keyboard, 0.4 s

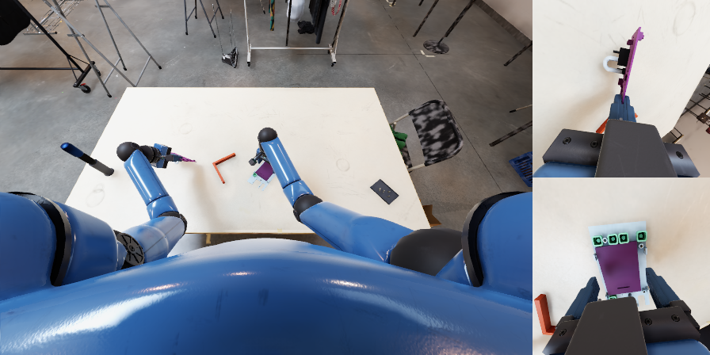R 7 773 457, 1 100 1, 80 0 -60, 84. L -421 718 465, 31 85 44, 32 -52 79, 2. Base. Head 0 63. Camera 822, 0 89 45, 100 0 0

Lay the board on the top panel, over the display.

R> a24 r24 s2 i13 q11 z10 L> d65 r41 w8 k6 q10 l22 x2
